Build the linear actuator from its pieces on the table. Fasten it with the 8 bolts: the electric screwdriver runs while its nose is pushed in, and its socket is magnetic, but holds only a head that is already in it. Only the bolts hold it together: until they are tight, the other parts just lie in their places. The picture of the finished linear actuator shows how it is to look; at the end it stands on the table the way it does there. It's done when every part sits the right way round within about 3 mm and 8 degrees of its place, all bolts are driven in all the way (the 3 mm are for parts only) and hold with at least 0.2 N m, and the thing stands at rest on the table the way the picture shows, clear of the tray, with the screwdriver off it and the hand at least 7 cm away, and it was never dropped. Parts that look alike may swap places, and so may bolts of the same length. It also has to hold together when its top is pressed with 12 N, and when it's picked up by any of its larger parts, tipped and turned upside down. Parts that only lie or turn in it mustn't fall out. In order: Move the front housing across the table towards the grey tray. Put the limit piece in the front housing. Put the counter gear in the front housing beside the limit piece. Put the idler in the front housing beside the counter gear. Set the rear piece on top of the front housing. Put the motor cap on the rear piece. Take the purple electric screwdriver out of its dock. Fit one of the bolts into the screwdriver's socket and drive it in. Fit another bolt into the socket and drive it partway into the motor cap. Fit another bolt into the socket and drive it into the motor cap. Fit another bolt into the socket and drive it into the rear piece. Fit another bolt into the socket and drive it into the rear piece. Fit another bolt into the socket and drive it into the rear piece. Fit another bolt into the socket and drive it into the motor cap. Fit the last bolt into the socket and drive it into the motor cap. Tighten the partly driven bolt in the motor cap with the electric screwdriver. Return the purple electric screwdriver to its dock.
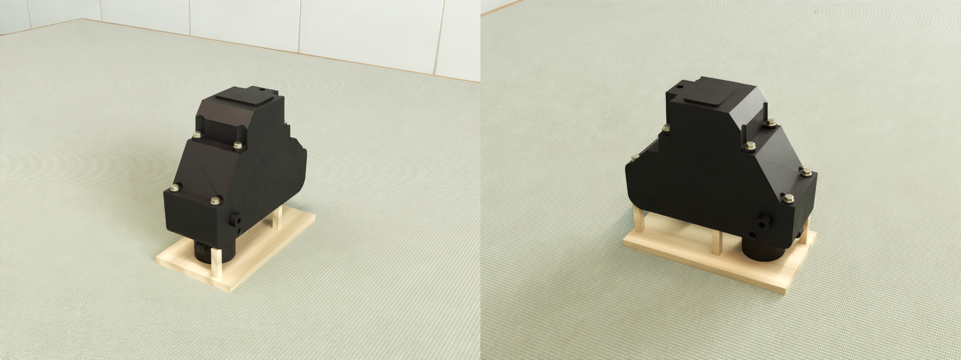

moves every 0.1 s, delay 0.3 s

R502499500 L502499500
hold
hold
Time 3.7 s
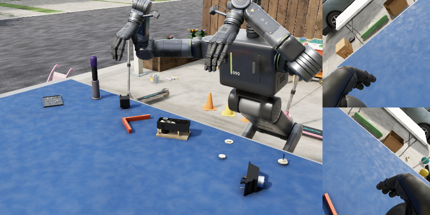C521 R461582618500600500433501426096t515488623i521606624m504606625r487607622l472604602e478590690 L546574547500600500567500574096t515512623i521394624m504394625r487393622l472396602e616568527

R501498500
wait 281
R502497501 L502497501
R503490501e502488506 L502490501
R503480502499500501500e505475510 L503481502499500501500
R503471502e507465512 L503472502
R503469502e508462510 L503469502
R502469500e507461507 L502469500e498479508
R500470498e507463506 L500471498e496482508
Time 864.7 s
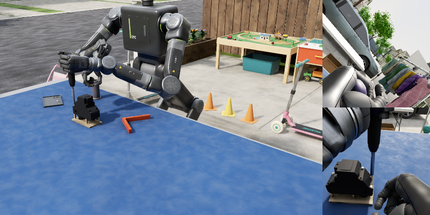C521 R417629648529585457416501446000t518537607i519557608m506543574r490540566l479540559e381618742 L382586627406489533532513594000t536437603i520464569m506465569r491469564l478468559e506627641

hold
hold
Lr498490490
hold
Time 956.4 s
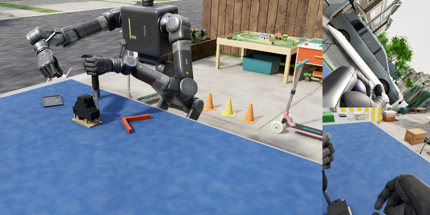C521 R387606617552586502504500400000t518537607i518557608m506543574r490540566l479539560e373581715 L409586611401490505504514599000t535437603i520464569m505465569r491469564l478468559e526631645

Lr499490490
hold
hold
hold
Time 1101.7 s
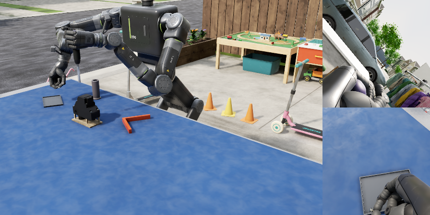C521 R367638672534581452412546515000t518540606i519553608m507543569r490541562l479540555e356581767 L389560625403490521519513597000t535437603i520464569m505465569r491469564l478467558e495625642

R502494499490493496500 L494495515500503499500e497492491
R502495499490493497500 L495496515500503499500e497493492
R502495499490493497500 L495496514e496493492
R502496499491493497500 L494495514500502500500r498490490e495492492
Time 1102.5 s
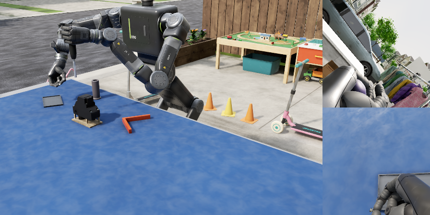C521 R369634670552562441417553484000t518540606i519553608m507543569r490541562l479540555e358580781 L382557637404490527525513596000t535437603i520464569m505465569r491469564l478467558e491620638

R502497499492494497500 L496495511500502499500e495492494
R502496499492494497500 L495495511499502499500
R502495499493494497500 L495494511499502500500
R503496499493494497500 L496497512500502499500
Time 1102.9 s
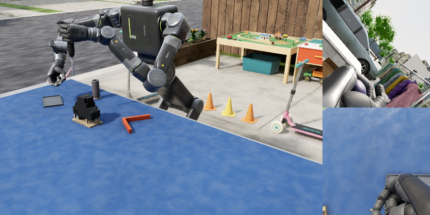C521 R370632670559553439421554471000t518540606i519553608m507543569r490541562l479540555e358580784 L380556643405490530528513595000t535437603i520464569m506465569r490469564l478467558e489617636

R503496499493495498500 L496496512500502499500m500491491r500490490e493498501
R502496499493495498500 L496496512500502500500
R502495499493495497500 L496496510500502500500
R502496498493495497500 L496496510500502499500e493497501
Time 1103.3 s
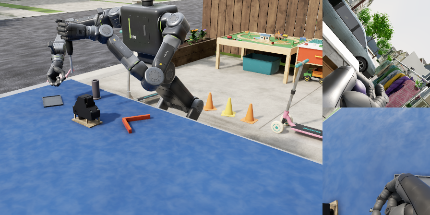C521 R371631669566545440426554459000t518540606i519553608m507543569r490541562l479540555e359580786 L377555647406490532531513594000t535437603i520464569m506465569r491469564l478467558e486615637

R502496498493495498500 L496496510499502499500m499490492
R503496498492494498500 L496496511e493496501
R503496498492494498500 L496496511500502500500
R503496498493495497500 L495495511500502500500
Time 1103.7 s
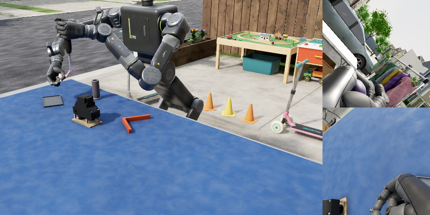C521 R371629669572536441431552449000t518540606i519553608m507543569r490541562l479540555e359582787 L375554651407490535534513593000t535437603i520464569m506465569r491469564l478467558e483615638

R503496498493495497500 L495496511500502500500i501490487
R503496498493494497500 L496496511500502499500
R503496498492494498500 L496495512500502499500e492496501
R502495499492494498500e504513498 L496495512499502499500r499490490
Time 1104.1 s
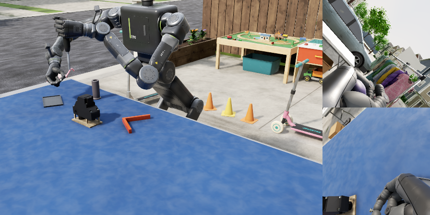C521 R372628668577528443437548439000t518540606i519553608m507543569r490541562l479540555e361586787 L373553656408490537536513592000t535437603i520464569m505465569r491469564l478467558e481614639

R503495499492494497500 L495495512499502500500
R503495499492494497500 L495495512500502500500m500491491
R503496498492494497500 L495495512500502500500
R502496498491494497500 L496496512500502499500
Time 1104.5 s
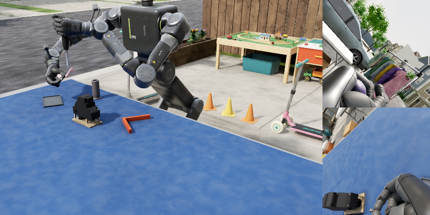C521 R372626668582520447444544430000t518540606i519553608m507543569r490541562l479540555e363592786 L370552661409490540538513591000t535437603i520464569m505465569r491469564l478467558e477613641

R503496498491494497500 L496497511499502499500e493496502
R503496498491494497500 L496496511499502499500
R504495498491493497500 L496496510499502500500e494496502
R504495497491493497500 L497496510500502500500i502491487
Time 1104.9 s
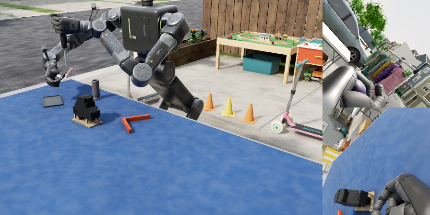C521 R373625667587510452452537421000t518540606i519553608m507543569r490541562l479540555e365598784 L368551665410490542541513590000t535437603i520464569m505465569r491469564l478467558e474612643

R504494497491493497500e510520485 L497498509
R504494497490493496500e512524483 L498501508500501499500
R504495497490492496500e513523480 L499504506m501490492
R504495496490492496500 L500505504
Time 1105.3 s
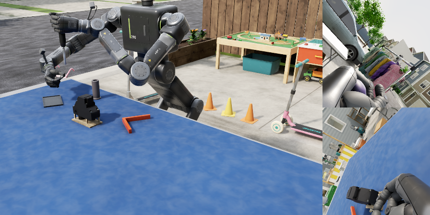C521 R374623666592501460461529412000t518540606i519553608m507543569r490541562l479540555e367604779 L366550670411490545543513589000t535437603i520464569m505465569r491469564l478467558e472611644

R504493496489491496500e511516474 L501505502
R504493496488491496500 L501506501
R505492496488491496500e511513471 L501506500e504503499
R508490496490492497500 L502504500
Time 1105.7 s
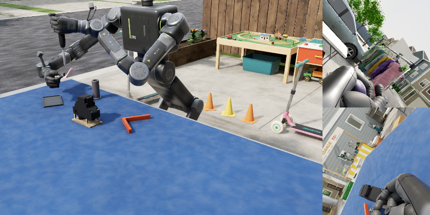C521 R375621666595491470472518406000t518540606i519553608m507543569r490541562l479540555e372612772 L364551672411490545544513589000t535437603i520464569m506465569r491469564l478467558e471612646

R511487497492493497500e510510481 L502503500m500491491
R511487498495496498500 L502501500
R510491499 L502501500
R506494499 Lm499490491l499491490
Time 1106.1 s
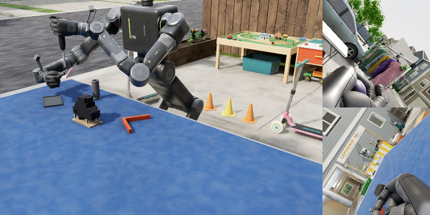C521 R377618664597483484484504401000t518540606i519553608m507543569r490541562l479540555e375617761 L364554672411490545544513589000t535437603i520464569m506465569r491469564l478467558e472614646

hold
R502498500
R502498500
Lm500490492
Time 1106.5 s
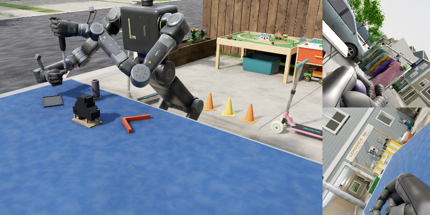C521 R380614664597480488488500401000t518540606i519553608m507543569r490541562l479540555e377619759 L364555672411490546544513589000t535437603i520464569m506465569r491469564l478467558e473614647

hold
hold
Ll500492490
hold
Li501490486
Lr498490490
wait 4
Lr499490491
hold
Lm500491491
Lr500490490
Ll501491489
hold
hold
Ll501493490
hold
hold
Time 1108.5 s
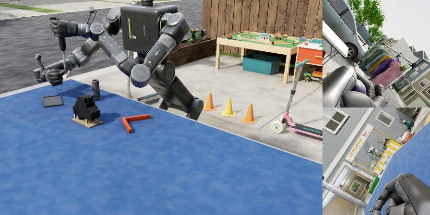C521 R380614664597480488488500401000t518540606i519553608m507543569r490541562l479540555e377619760 L364555672411490545544513589000t535437603i520464569m505465569r491469564l478467558e473614647

hold
hold
hold
Lr499490490l500493490
hold
hold
hold
Lm500490492
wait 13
Ll501492491
hold
hold
hold
Lr498490490
Lm500491491
hold
Lr499490490l500493490
hold
hold
hold
hold
hold
hold
Li502490487
Lr500490490
hold
hold
hold
hold
hold
hold
Lr499490490
hold
Lm500490492
hold
hold
hold
hold
hold
hold
hold
hold
hold
Li501491486
hold
hold
hold
Lm500491491
Lr498490490
hold
hold
Lr499490490
hold
hold
hold
hold
hold
hold
hold
Lr500490490
Lm499490492
hold
hold
hold
hold
hold
Lm500490491r499490490
hold
hold
hold
hold
hold
hold
Lm500490491
hold
hold
hold
hold
hold
hold
hold
hold
hold
Lm501490492
hold
Li502490487
hold
hold
hold
Lm500491491
hold
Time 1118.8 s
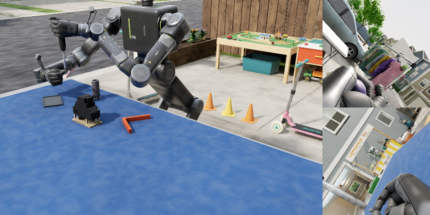C521 R380614664597480488488500401000t518540606i519553608m507543569r490541562l479540555e377619760 L364555672411490545544513589000t535437603i520464569m506465569r491469565l478467558e473614647

Lm499491491
Li501490487
hold
hold
hold
hold
Ll501492491
hold
hold
hold
hold
Lr498490490
Lm500490492
hold
Lr499490490
Ll500493490
Li501491486
hold
hold
hold
hold
Lm500491491
Lr500490490
hold
hold
hold
Li502491486
hold
hold
Lr499490490
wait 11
Li501490487
Lm500490492
hold
hold
hold
hold
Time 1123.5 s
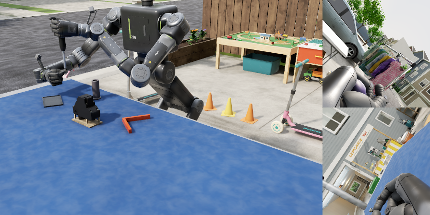C521 R380614664597480488488500401000t518540606i519553608m507543569r490541562l479540555e377619760 L364555672411490545544513589000t535437603i520464569m506465569r491469565l478467558e473614647

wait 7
Lm500491491r498490490
Li501491486
hold
Lr499490490
hold
hold
hold
hold
hold
hold
R501497500500499500500 Lr500490490
R501496500500497500500
R501494499500496500500
R502494499500497501500
hold
R502497501500499500500 Li502491487r499490490
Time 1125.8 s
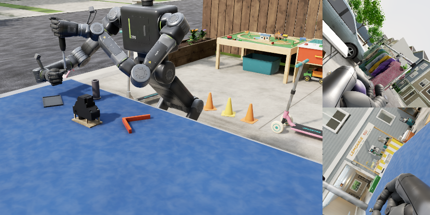C521 R380614664597480490490500401000t518540606i519553608m507543569r490541562l479540555e377619759 L364555672411490545544513589000t535437603i520464569m506465569r491469565l478467558e473614647

hold
R501498500
Lm500490492
R501498500 Ll501492490
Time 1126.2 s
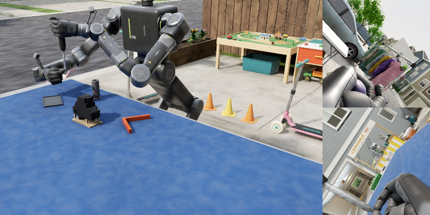C521 R380612664598480492492500400000t518540606i519553608m507543569r490541562l479540555e376618757 L364555672411490545544513589000t535437603i520464569m506465569r491469565l478467558e473614647

R502497500
hold
R502497500
hold
R501498501
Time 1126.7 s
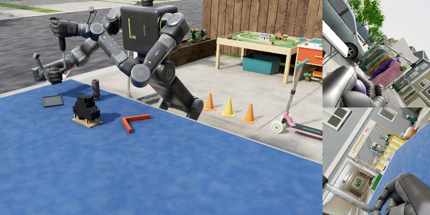C521 R380612664598480493493500400000t518540606i519553608m507543569r490541562l479540555e376618757 L364555672411490545544513589000t535437603i520464569m506465569r491469565l478467559e473614647

hold
R501499500 Ll500493490
R501500500
hold
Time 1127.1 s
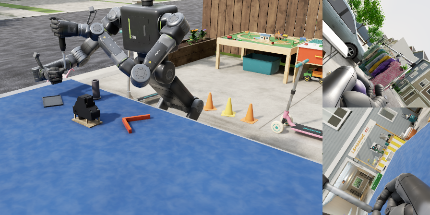C521 R380612664598480493492500400000t518540606i519553608m507543569r490541562l479540555e376618757 L364555672412490546544513589000t536437603i520464569m506465569r491469565l478467559e473614647

R502499500
R502498500
Li501491486
Lm500491491
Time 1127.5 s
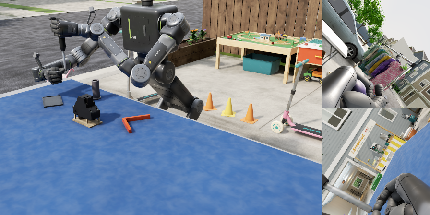C521 R380612664598480493492500400000t518540606i519553608m507543569r490541562l479540555e376618757 L364555672412490545544513589000t536437603i520464569m506465569r491469565l478467558e473615647

R501498500
hold
hold
R502499501
R502501501
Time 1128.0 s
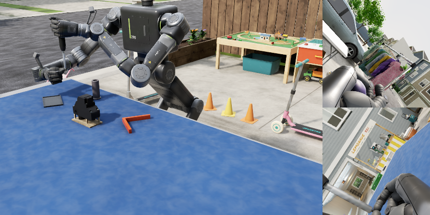C521 R380612664598480493492500400000t518540606i519553608m507543569r490541562l479540555e376618757 L364555672411490545544513589000t535437603i520464569m506465569r491469565l478467558e473614647

R501503500
R500505500
R501506500
R502505500
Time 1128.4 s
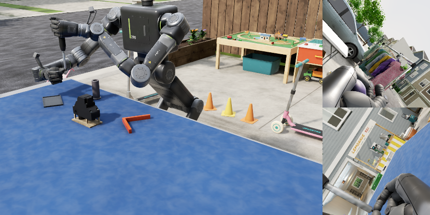C521 R380612664598480493492500400000t518540606i519553608m507543569r490541562l479540555e376618757 L364556672411490545544513589000t535437603i520464569m506465569r491469564l478467558e473614647

R502503500
hold
Li501490487r498490490
Ri500499500 Lm499490492
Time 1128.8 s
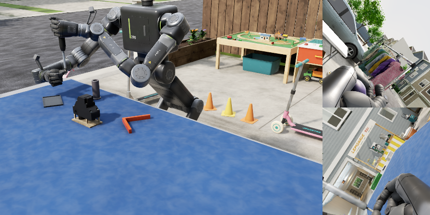C521 R380615664598480493492500400000t518540606i519552607m507543569r490541562l479540555e377618757 L364555672411490545544513589000t535437603i520464569m506465569r491469564l478467558e473615647

hold
Lr499490490
hold
Rt500501499
hold
Lm500490491
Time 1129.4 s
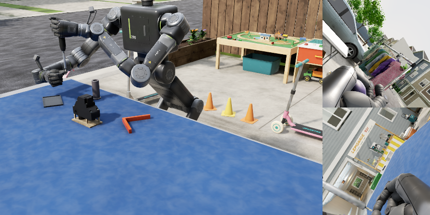C521 R380615664598480493492500400000t518540606i519552608m507543569r490541562l479540555e377619756 L364555672411490545544513589000t535437603i520464569m505465569r490469565l478467558e473614647

Rt500501500
hold
Lr500490490
hold
Ll501492490
Lm500490491
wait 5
Lm501490491
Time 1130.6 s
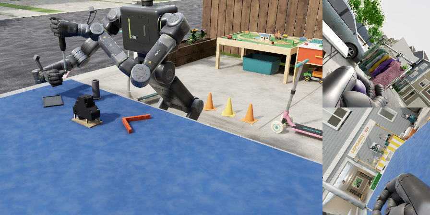C521 R380615664598480493492500400000t518541606i519552608m507543569r490541562l479540555e377619757 L364555672411490545544513589000t535437603i520464569m505465569r491469565l478467558e473614647

Li502491486
Lr499490490
hold
hold
Lm500490491
Ll500493490
hold
Lm499490492
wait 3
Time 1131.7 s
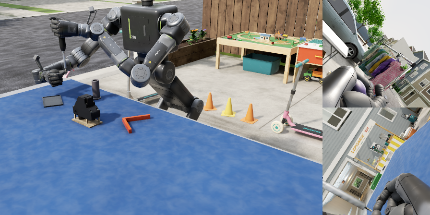C521 R380615664598480493492500400000t518541606i519552608m507543569r490541562l479540555e377619757 L364555672411490545544513589000t536437603i520464569m506465569r491469564l478467558e473614647

hold
hold
hold
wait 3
Lm500491491r498490490
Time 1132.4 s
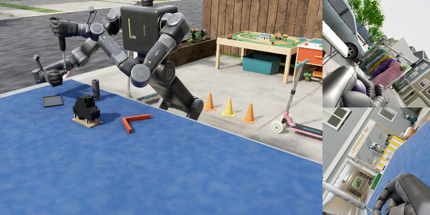C521 R380615664598480493492500400000t518541606i519552608m507543569r490541562l479540555e377619757 L364555672411490545544513589000t536437603i520464569m505465569r491469565l478467558e473614647

Li501490487
hold
hold
Lr499490490
hold
Ll501492491
hold
hold
hold
Lr500490490
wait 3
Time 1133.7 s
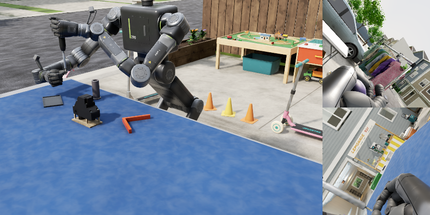C521 R380615664598480493492500400000t518541606i519552608m507543569r490541562l479540555e377619757 L364555672411490545544513589000t535437603i520464569m505465569r491469565l478467559e473614647

hold
hold
Ll500493490
Lm500490492
hold
hold
hold
hold
Lr499490490
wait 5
Li502491486m500491491
hold
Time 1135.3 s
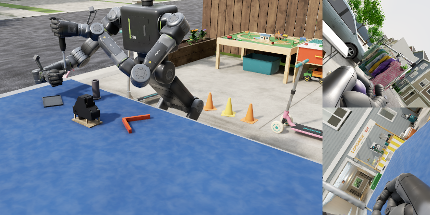C521 R380615664598480493492500400000t518541606i519552608m507543569r490541562l479540555e377619757 L364555672411490545544513589000t535437603i520464569m505465569r491469565l478467558e473614647

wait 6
Li501491486
Lr498490490
hold
hold
hold
hold
Lr499490490
hold
hold
Lm500490492
Lr500490490
hold
hold
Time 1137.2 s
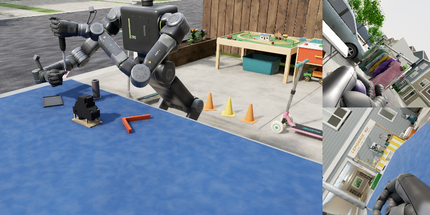C521 R380615664598480493492500400000t518541606i519552608m507543569r490541562l479540555e377619757 L364555672411490545544513589000t535437603i520464569m505465569r491469564l478467558e473614647

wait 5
Ll501492490
hold
hold
Li501490487
hold
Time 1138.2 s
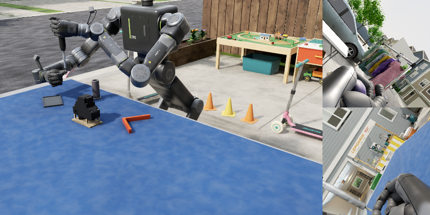C521 R380615664598480493492500400000t518541606i519552608m507543569r490541562l479540555e377619757 L364555672411490545544513589000t535437603i520464569m506465569r491469565l478467558e473614647

hold
Lr499490489
hold
R500500500m500500501l500500501 L501497500m500491491
R496501500t500499500i500502500m500500502r500500502l500500502 L501495500
R493502498500500503500t500497500i500504500m500499503l500499503 L503493499
R491501492500500508500t500496500i499505500m500499503r500499503l500499503 L505491495
R494499486500499513500m500500502r500500502l500500502 L509492489499499500500
R499496480500498516500m500501502r500500502l500500501 L514497482499498500500e512500488
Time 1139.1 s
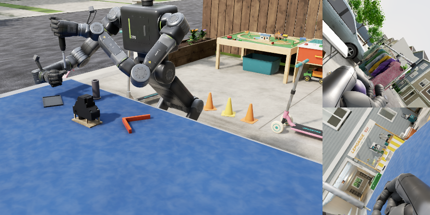C521 R379615664598480492492500400000t518540606i519552608m507543570r490541562l479540556e377618756 L364555672411490545544513589000t535437603i520464569m506465569r491469564l478467558e472614647

R504494478500498519500 L518503476500497500500r498490490e519503486
R506492476500498520500 L522505472500496500500l500493491
R506492477500499521500 L523505471500496500500
R507492476500499520500 L524505470500496499500r499490490e526505486
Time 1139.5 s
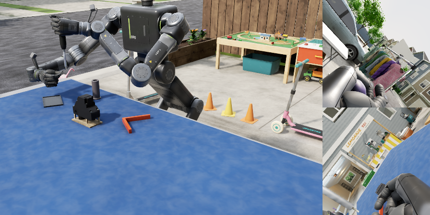C521 R376616659600494494494499400000t518537606i518557608m507543573r490540565l479539559e374614750 L367553668411490544543514589000t535437603i520464569m506465569r491469564l478467558e474613644

R507493476500499520500 L524505469500496499500e528503485
R507492475500498520500 L525506468500495500500i502491486e529502485
R506493476500498521500 L525507467500495500500
R507493476500499520500 L524507468499495500500
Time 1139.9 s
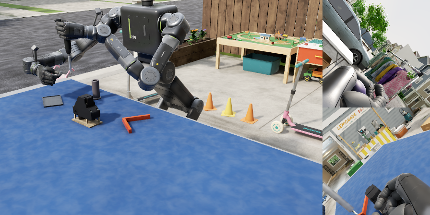C521 R378615650598522496496498400000t518537606i518557608m507543573r490540566l479539559e371607742 L375556656409490539538513592000t535437603i520464569m506465569r490469564l478467558e484616639

R507492476500499520500 L524507468499496500500e530502490
R507492477500499520500 L523507470500496500500
R507492476500498520500 L521508472500496499500e528500492
R507493476500498520500 L517508478500497499500m500490492r500490490
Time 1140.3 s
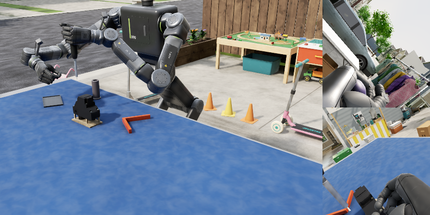C521 R380613640588548499500498400000t518537606i518557608m507543573r490540566l479539559e369599735 L384559643406490533532513594000t535437603i520464569m506465569r491469564l478467558e496618634

R508494477500498520500 L511511485500498499500
R507495478500499520500 L506513492
R506495481500499517500 L502513498500499500500e507507505
R505496487500499512500 L500509501
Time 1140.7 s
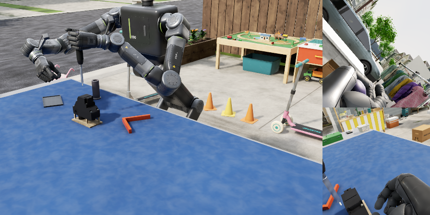C521 R382612630572569501503499400000t518537606i518557608m507543573r490540566l479539559e369591726 L392563631405490528527513595000t535437603i520464569m506465569r491469564l478467558e507618631

R503497493500500507500 L500506502
Lr499490490
R501498501499500501500
hold
